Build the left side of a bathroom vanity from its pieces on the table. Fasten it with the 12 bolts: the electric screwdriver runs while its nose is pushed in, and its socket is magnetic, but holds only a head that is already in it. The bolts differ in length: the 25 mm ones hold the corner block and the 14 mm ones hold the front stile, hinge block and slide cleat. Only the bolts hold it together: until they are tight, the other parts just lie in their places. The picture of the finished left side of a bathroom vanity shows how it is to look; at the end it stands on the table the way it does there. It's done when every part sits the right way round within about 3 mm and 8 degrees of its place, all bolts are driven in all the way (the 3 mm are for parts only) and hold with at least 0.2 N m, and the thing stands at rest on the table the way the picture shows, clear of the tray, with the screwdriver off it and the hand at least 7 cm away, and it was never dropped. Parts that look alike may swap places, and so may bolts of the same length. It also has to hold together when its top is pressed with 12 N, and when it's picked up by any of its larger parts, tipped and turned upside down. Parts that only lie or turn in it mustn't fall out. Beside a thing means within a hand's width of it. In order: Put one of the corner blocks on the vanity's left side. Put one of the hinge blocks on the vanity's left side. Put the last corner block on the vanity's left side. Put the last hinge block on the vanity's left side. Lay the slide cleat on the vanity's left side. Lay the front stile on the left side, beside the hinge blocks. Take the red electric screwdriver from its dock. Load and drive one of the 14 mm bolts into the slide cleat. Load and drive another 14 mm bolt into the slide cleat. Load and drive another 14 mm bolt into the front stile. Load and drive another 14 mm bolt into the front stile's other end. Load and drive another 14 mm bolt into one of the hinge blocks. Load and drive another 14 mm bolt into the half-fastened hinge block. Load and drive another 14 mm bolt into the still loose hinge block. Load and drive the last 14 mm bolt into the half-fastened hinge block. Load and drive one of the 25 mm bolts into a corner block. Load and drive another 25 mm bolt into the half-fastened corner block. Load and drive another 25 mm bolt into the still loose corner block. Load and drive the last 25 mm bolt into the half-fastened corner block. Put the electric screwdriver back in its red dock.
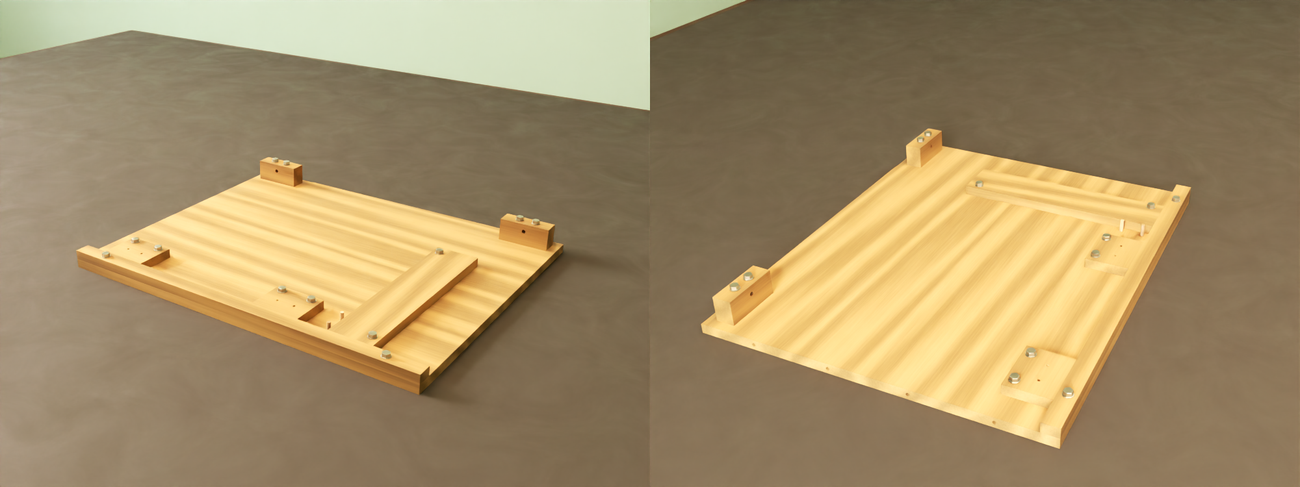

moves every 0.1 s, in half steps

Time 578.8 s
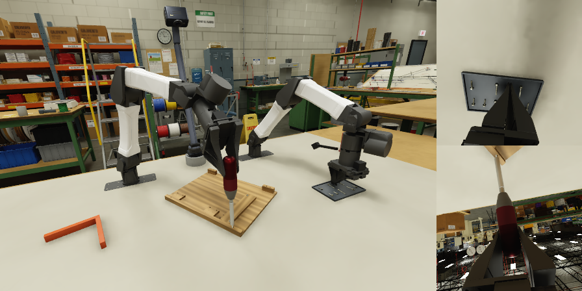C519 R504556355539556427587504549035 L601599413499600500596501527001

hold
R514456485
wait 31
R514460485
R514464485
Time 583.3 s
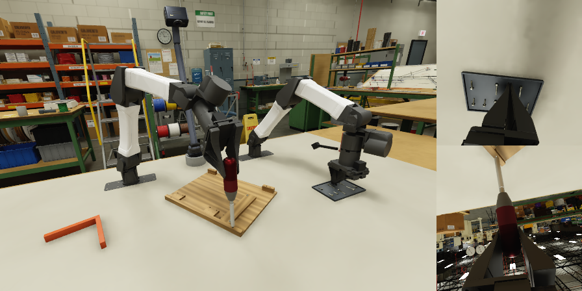C519 R504558355539557428587504550035 L601599413499600500596501527001

R465598527523498530500
R457614535527496537500
R453620537530496539500
R447622537
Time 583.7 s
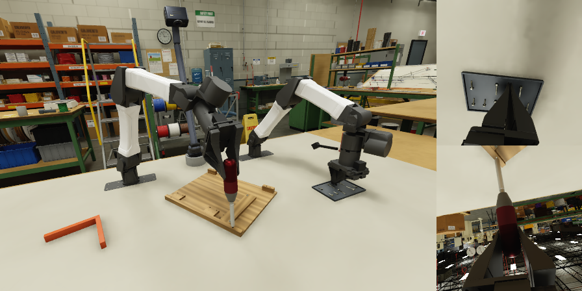C519 R504558355539558428586504550035 L601599413499600500596501527001

R448624541530496540500
hold
hold
R448624541
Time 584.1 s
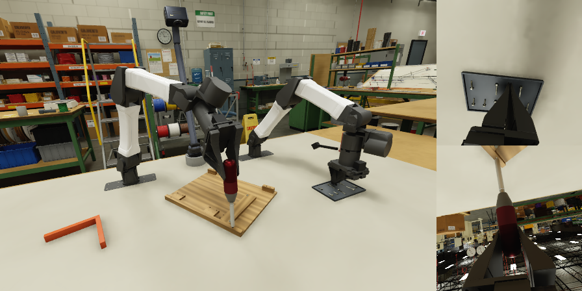C519 R504559355539558428586504550035 L601599413499600500596501527001

hold
R446626541
hold
R447626543
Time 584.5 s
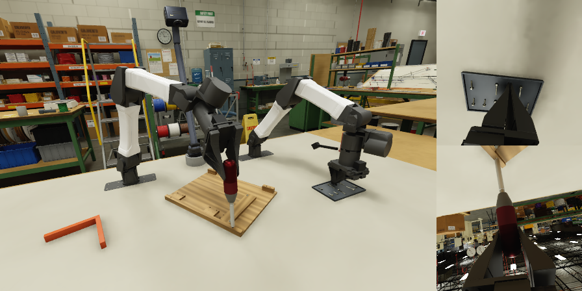C519 R504559355539558428587504550035 L601599413499600500596501527001

hold
R444628542531496542500
hold
R444628542
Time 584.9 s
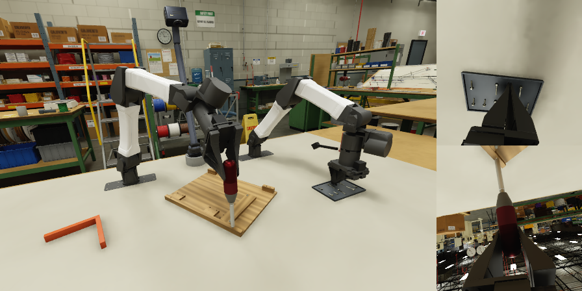C519 R504559355539558428586504550035 L601599413499600500596501527001

R443630544
hold
R442632542532496544500
R443632544
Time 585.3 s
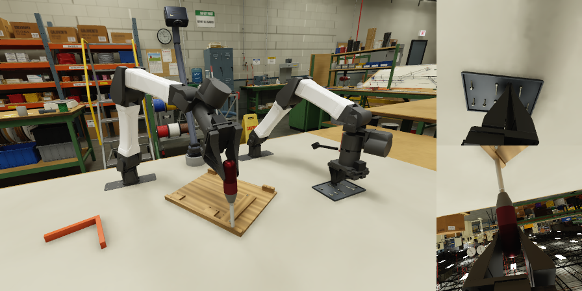C519 R504559355539557428587504550035 L601599413499600500596501527001

R444632546534496546500
R441634545
R442634547
R437636546
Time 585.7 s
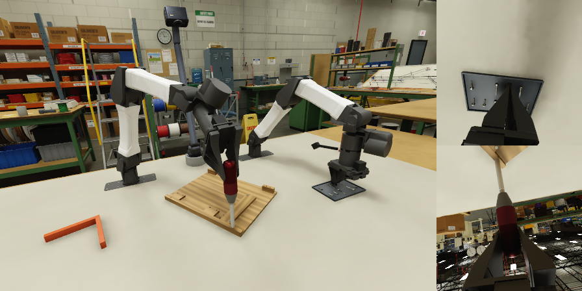C519 R504559355539558428587504550035 L601599413499600500596501527001

R439638550
R436640549535496547500
hold
R436642549
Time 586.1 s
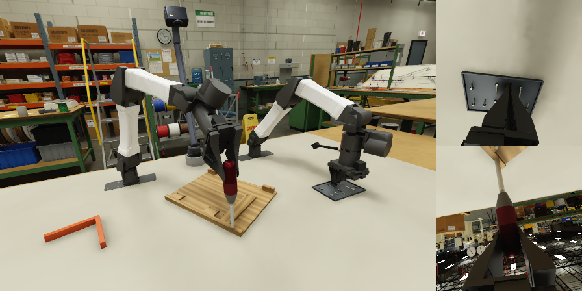C519 R504560356539558428586504550035 L601599413499600500596501527001

R436642549
R434646549535496549500
R436648553
R432648550538496551500
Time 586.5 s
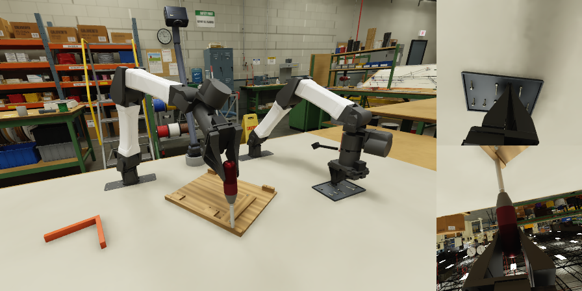C519 R504560355539557428586504550035 L601599413499600500596501527001

R432650554
R432652556
R430652555
R427654554539496552500
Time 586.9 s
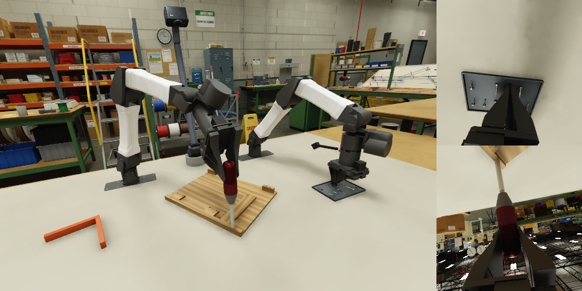C519 R504560355539557428587504550035 L601599413499600500596501527001

R429656558541494554500
R427658558
hold
hold
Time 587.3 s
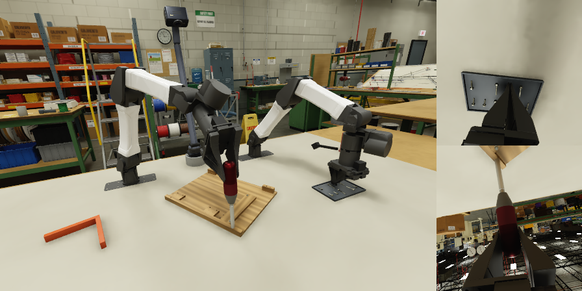C519 R504560356539558428586504550035 L601599413499600500596501527001

R426658556541496554500
hold
R427656558
hold
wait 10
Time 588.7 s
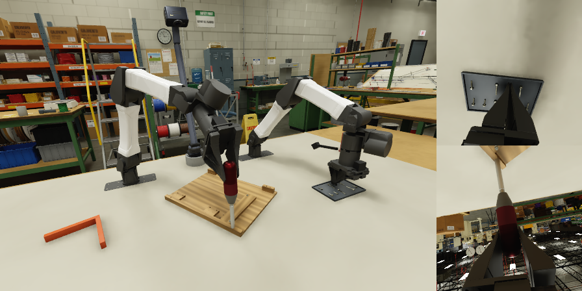C519 R504560355539558428586504551035 L601599413499600500596501527001

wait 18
R442630547534496546500
R466580526525498532500
R482546508518498521500
R495530504511498513500
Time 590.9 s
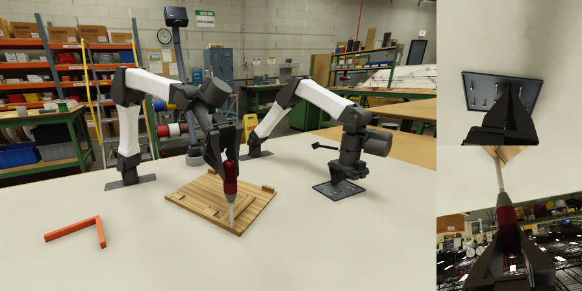C519 R504559355539558428586504550035 L601599413499600500596501527001

R502510499505498503500
R504490492503500495500
R504478488503500489500
R501470483503500484500
